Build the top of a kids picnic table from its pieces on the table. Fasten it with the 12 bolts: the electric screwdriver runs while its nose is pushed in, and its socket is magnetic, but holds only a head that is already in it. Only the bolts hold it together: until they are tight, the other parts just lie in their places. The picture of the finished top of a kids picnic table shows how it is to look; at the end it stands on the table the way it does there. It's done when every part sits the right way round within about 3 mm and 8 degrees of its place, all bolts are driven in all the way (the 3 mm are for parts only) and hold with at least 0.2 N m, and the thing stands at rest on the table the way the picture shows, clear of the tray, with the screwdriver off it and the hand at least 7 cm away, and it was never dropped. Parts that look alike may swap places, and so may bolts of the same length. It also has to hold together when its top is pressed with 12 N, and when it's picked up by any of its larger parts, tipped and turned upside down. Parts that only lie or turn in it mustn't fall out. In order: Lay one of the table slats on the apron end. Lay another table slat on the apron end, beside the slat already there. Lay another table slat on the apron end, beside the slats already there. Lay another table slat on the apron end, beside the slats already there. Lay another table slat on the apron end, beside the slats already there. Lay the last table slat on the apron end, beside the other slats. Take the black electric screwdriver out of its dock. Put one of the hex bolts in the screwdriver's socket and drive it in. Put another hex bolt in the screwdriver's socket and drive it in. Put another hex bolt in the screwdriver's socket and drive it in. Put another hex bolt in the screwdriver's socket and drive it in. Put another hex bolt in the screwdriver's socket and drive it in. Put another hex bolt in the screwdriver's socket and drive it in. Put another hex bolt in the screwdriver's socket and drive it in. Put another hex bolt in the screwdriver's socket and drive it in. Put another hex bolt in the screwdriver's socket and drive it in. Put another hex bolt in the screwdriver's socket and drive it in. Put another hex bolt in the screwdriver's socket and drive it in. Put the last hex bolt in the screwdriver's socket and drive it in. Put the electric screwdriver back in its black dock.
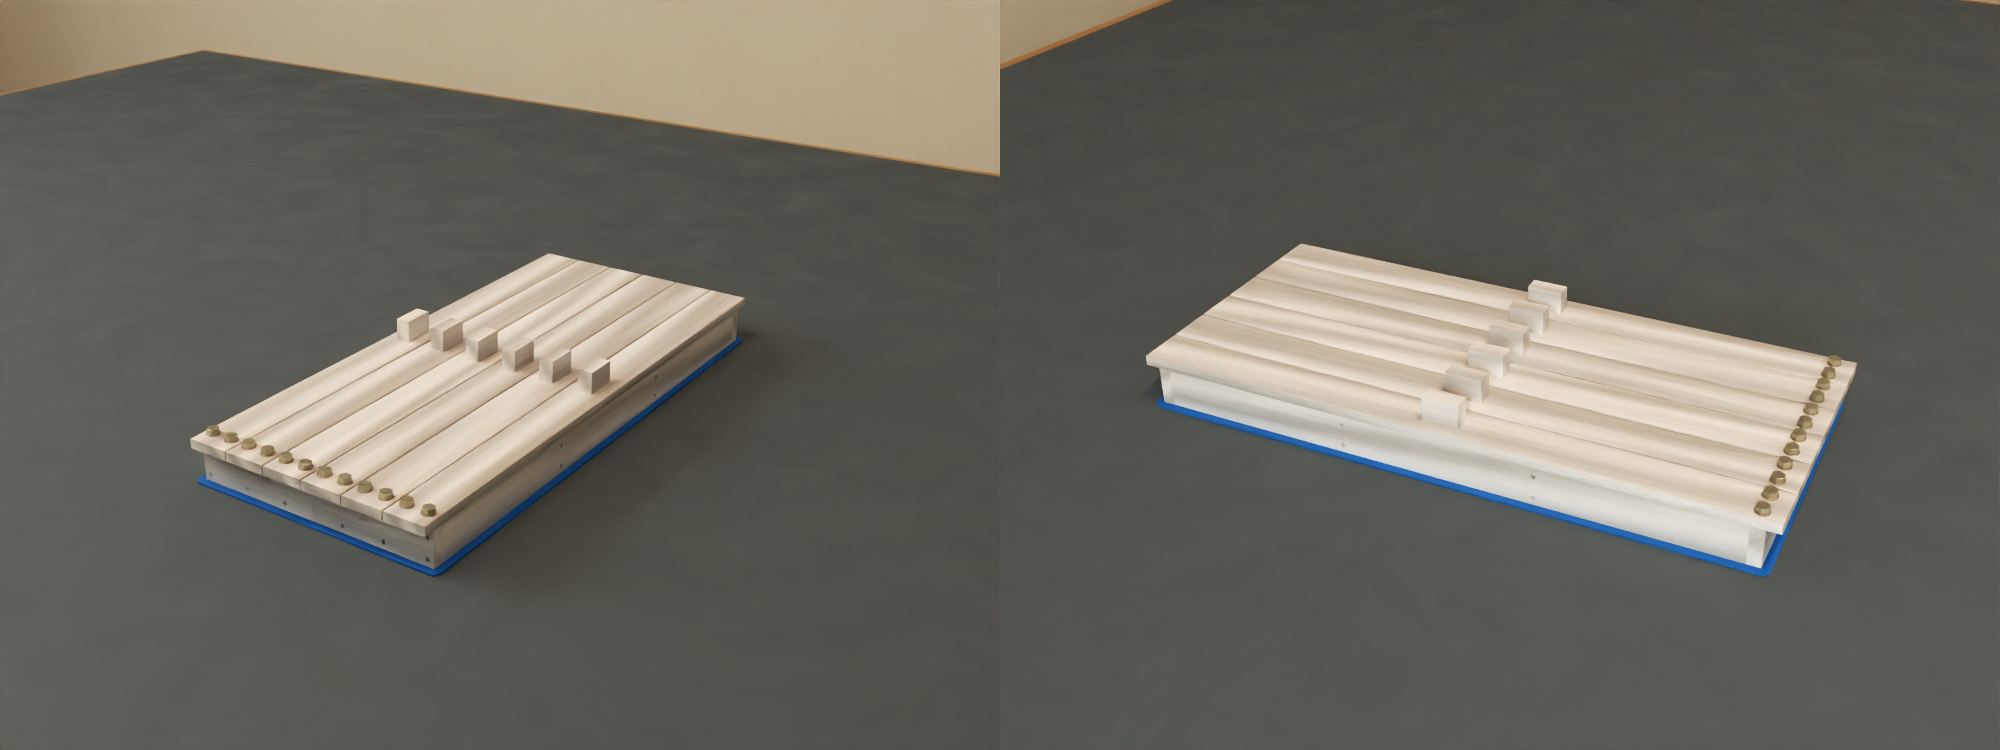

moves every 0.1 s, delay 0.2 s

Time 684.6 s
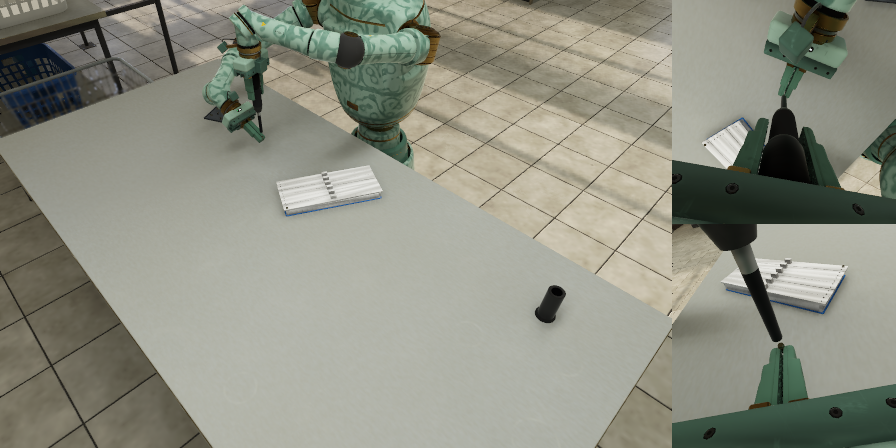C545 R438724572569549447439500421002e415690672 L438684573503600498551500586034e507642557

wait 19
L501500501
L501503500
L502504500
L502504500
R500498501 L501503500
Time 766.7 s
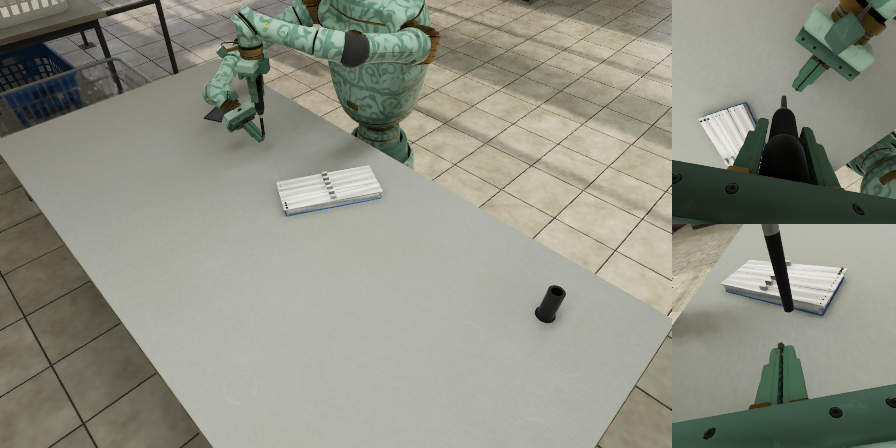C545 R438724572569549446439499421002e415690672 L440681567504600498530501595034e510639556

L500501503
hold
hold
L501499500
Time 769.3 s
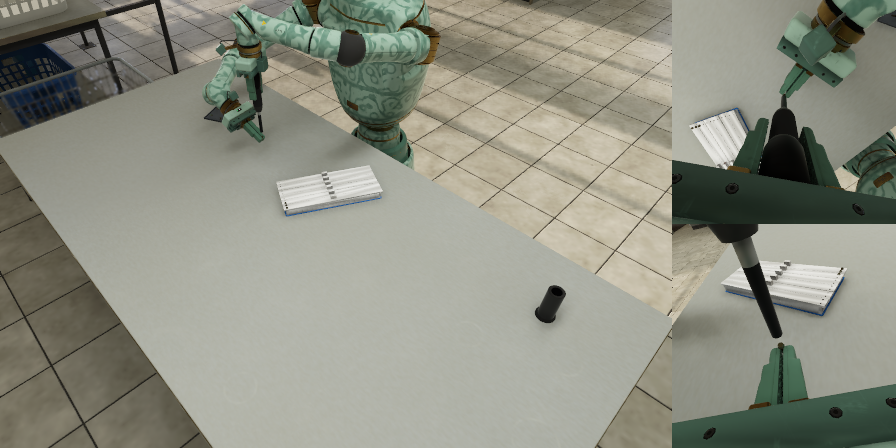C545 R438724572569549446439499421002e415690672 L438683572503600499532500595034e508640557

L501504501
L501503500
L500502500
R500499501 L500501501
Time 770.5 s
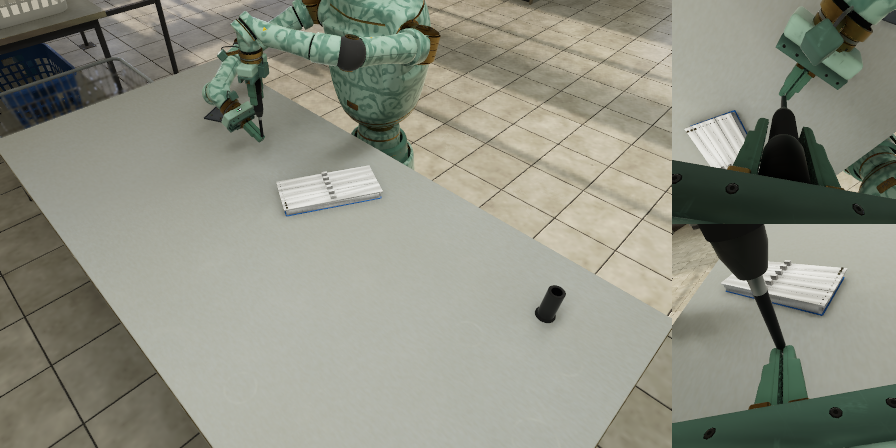C545 R438724572569549446439499421002e415690672 L438687572503600499532500595034e508643556

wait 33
R501499500500500500514
R501500500500500500507
hold
R501499501
hold
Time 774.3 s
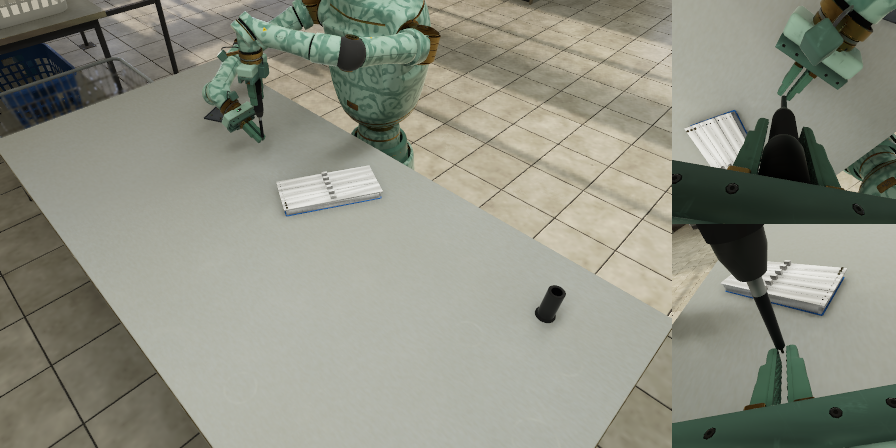C545 R438724572569549446439499421008e415690672 L439688572503600499532500595034e508643556

R498498502 L500496501
R495497505 L500494500
R490495511501499502500 L502494495
R486495518503498505500 L505495489
R481499527507498510500 L510497478
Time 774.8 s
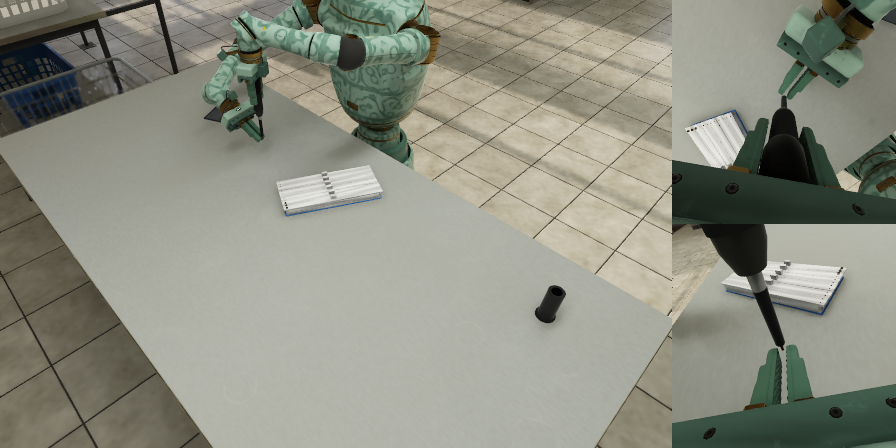C545 R437723573569549446439499421008e415690672 L438687572503600499532500595034e508642556

R477503536510497514500 L514500468
R474506542512496517500 L516504460
R473509545513495519500 L517507457
R472510547514494521500 L517508456
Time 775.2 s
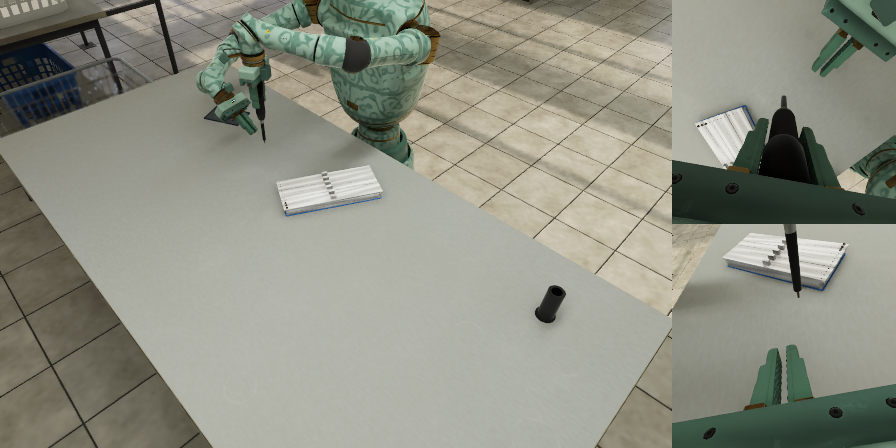C545 R429723584563562453441498419008e411683680 L442686563503600499532500595034e512643552

R470509549514494522500 L518507455
R470509548513495521500 L519508454
R470509547513495521500 L520509452
R471509546513495521500 L519509452
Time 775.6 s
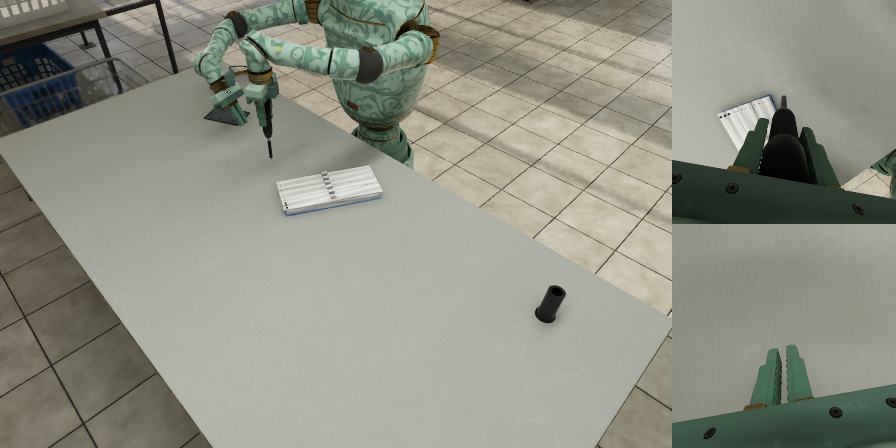C545 R417727603544585471448498415008e407673690 L449690544503600499532500595034e520647544

R472507545512495521500 L517508454
R472506545511495521500 L514509463
R470506546511495523500 L511510471
R469506546511495523500 L507511482
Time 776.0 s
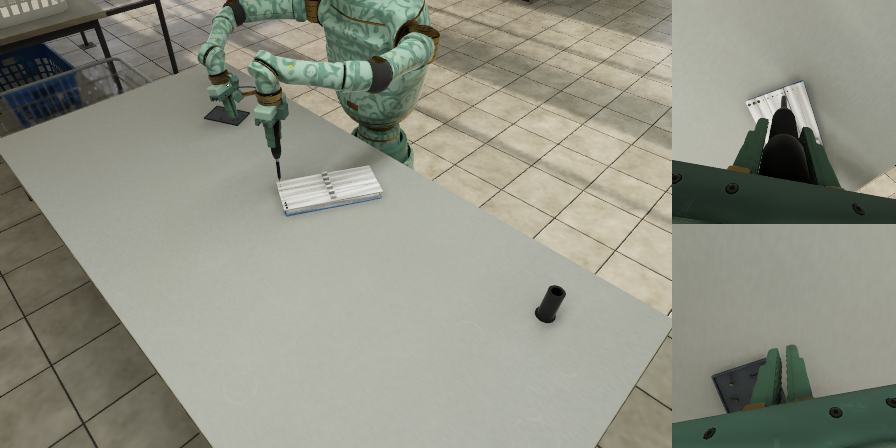C545 R405731623517598489454498411008e406665699 L456694524503600499532499595034e525651540

R468505546511495523500 L504511491
R469504544510495523500 L501508497
R470505542509495522500 L500505500
R476507534508496518500 L500502501
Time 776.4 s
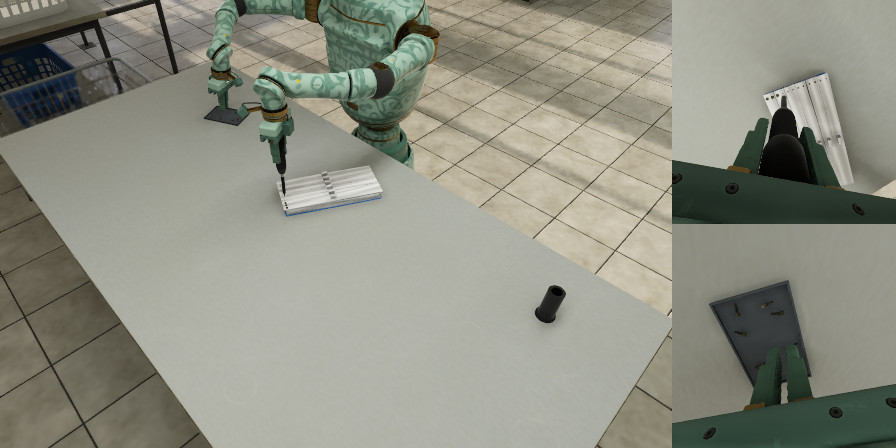C545 R391734642485599504461498408008e407661709 L460700514503600499532500595034e527655539

R483510526506498514500
R491512516504499509500
R496512507502499504500
R499510502
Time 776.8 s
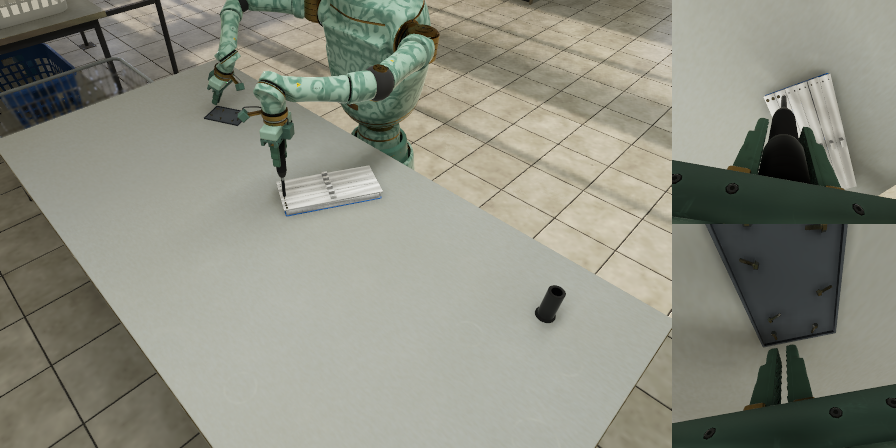C545 R381737656460591513466499406008e408661716 L459702514503600499532500595034e527656539

R500507501
hold
hold
hold
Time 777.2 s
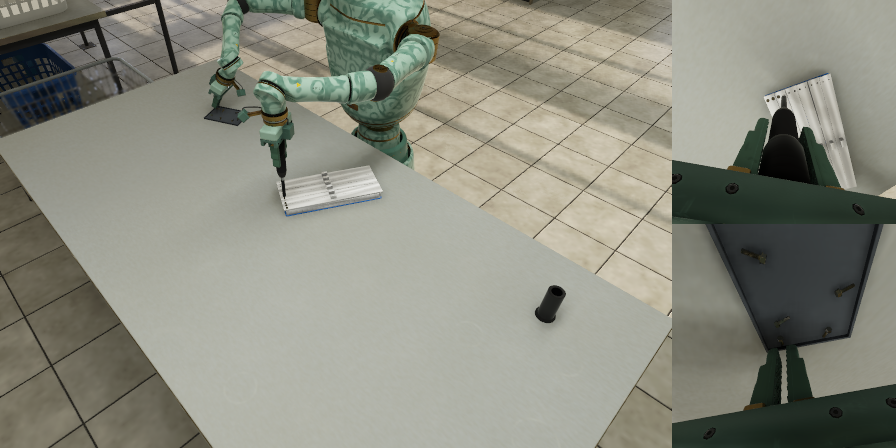C545 R380741658456589514467499406008e408663716 L459702514503600499532500595034e527656539

hold
hold
L501498501
hold
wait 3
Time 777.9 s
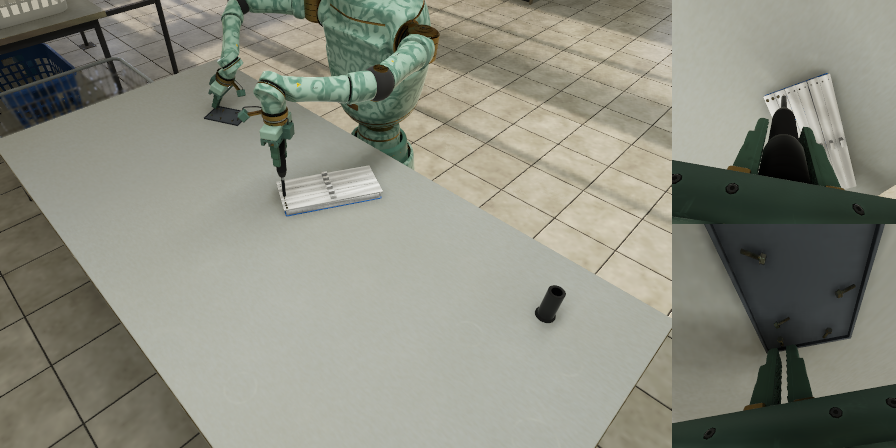C545 R380741658456589514467499406008e408663716 L459702514503600499532500595034e527656538

hold
hold
hold
hold
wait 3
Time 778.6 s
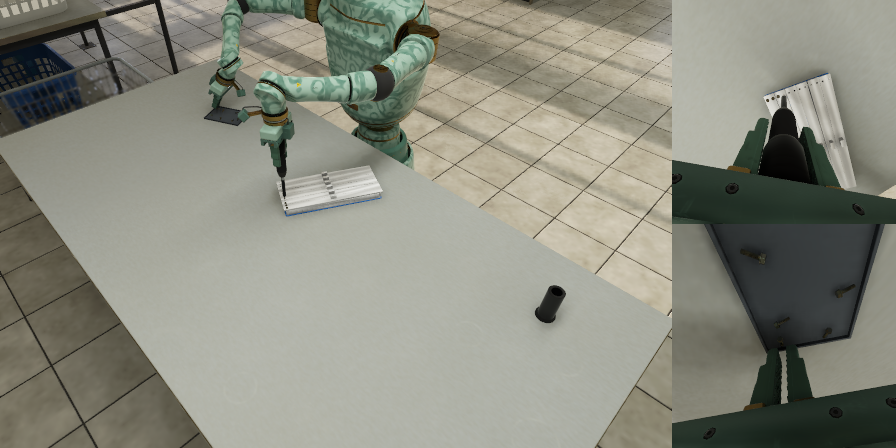C545 R380741658456589514467499406008e408663716 L459702514503600499532500595034e527656538

hold
hold
hold
hold
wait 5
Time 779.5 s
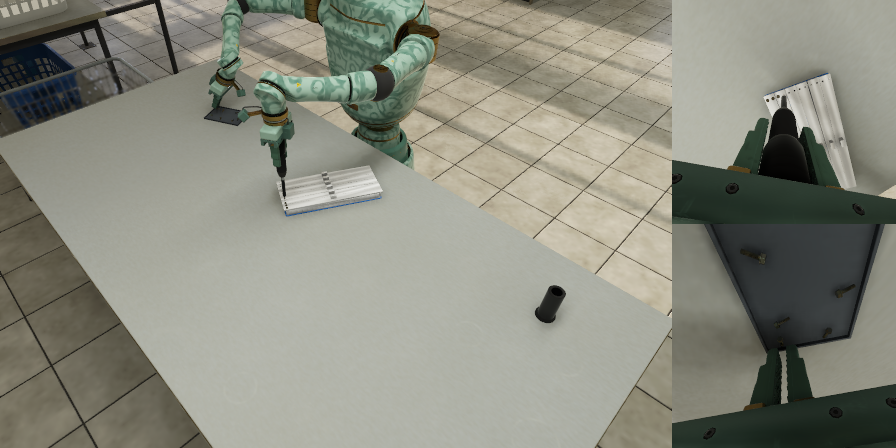C545 R380741658456589514467499406008e408663716 L459702514503600499532500595034e527656538

hold
hold
hold
hold
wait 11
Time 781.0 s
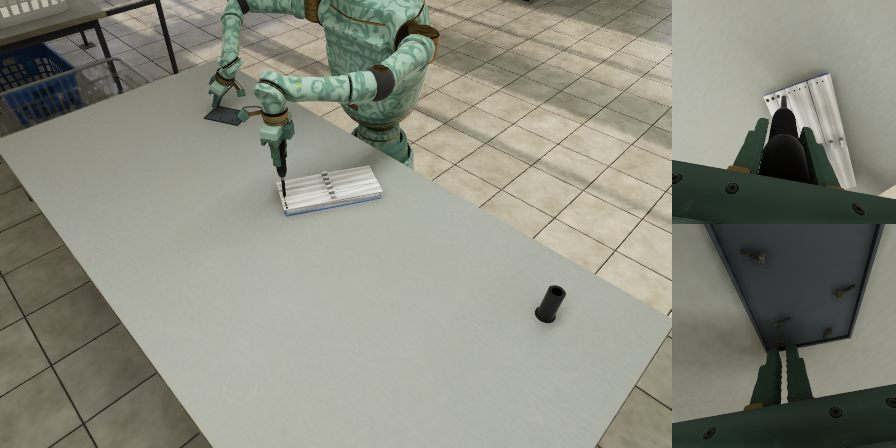C545 R380741658456589514467499406008e408663716 L459702514503600499532500595034e527656538

hold
hold
hold
hold
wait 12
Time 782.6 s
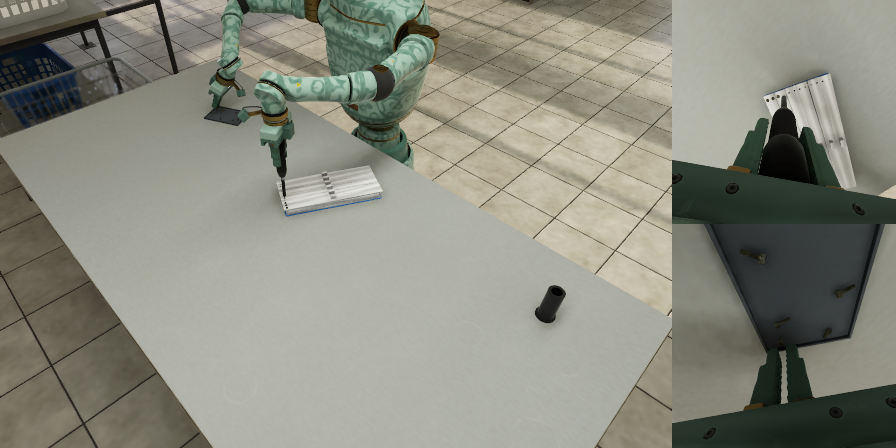C545 R380741658456589514467499406008e408663716 L459702514503600499532500595034e527656538

hold
hold
hold
hold
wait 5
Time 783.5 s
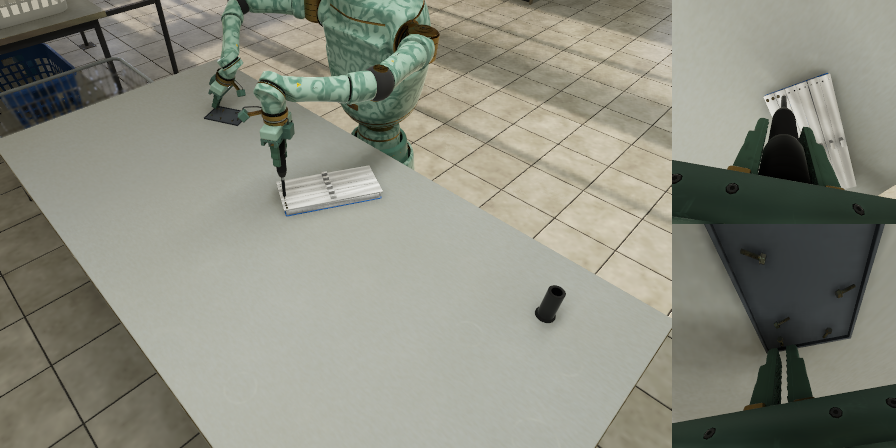C545 R380741658456589514467499406008e408663716 L459702514503600499532500595034e527656538

hold
hold
hold
hold
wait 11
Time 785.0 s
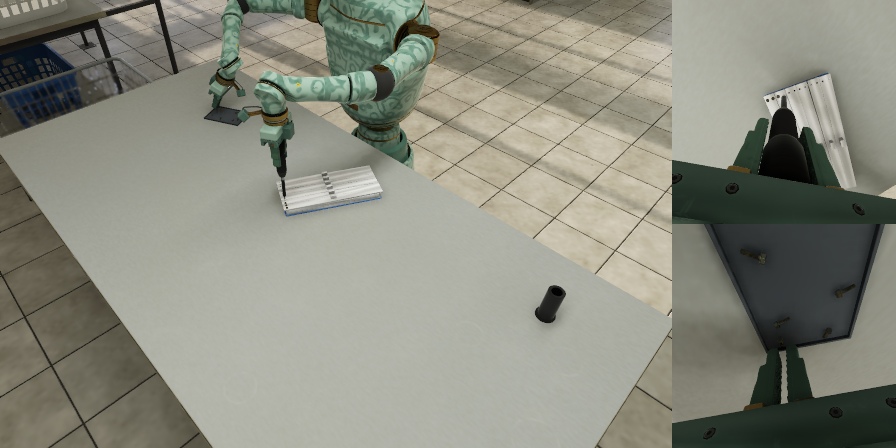C545 R380741658456589514467499406008e408663716 L459702514503600499532500595034e527656538

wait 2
R501501501 L500499501
R501502501 L500500500
R500503501 L500501500
R500503501 L500502500
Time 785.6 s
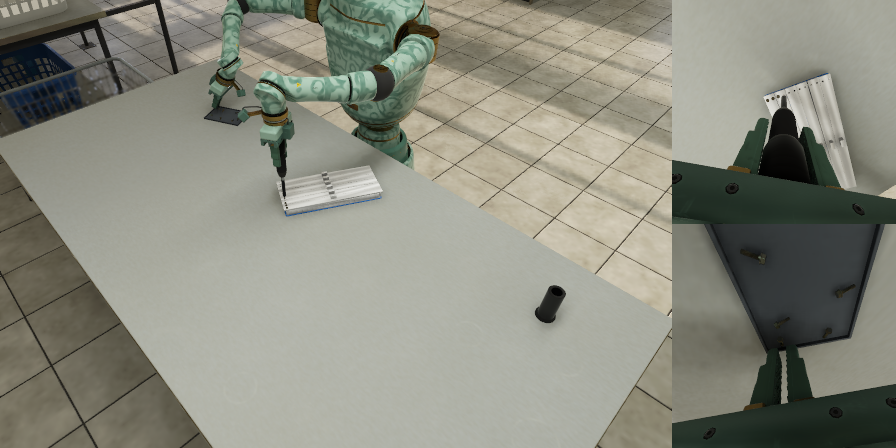C545 R380741658456589514467499406008e408663716 L459702514503600499532500595034e527656539

R501503501 L500502501
R501502501 L500501501
R500501500 L501500500
L501500500
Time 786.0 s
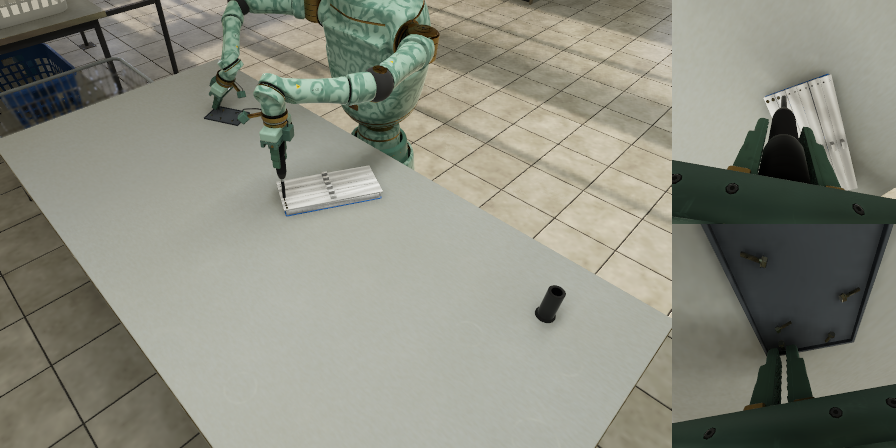C545 R380743658456589514467499406008e408664715 L459703514503600499532500595034e526657539

R500500500 L500500500
hold
hold
R500500500500500500503
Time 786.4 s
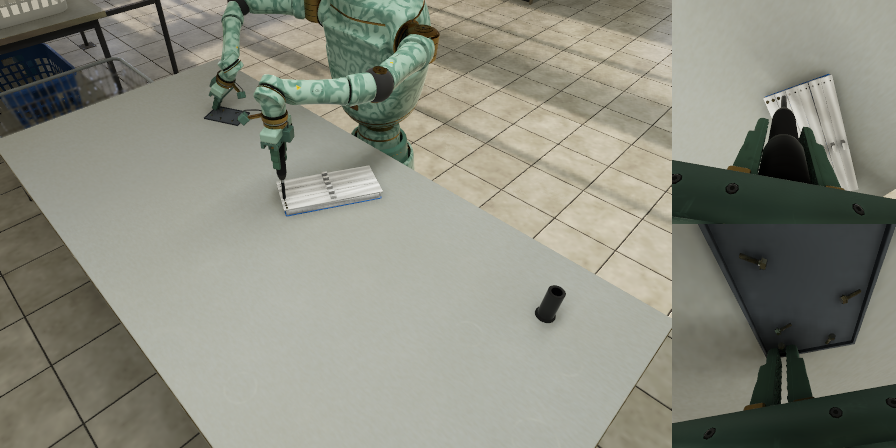C545 R380743658456589514467499406008e408664715 L459704514503600499532500595034e526657539

R500500500500500500503
R500500501500500500496
hold
hold
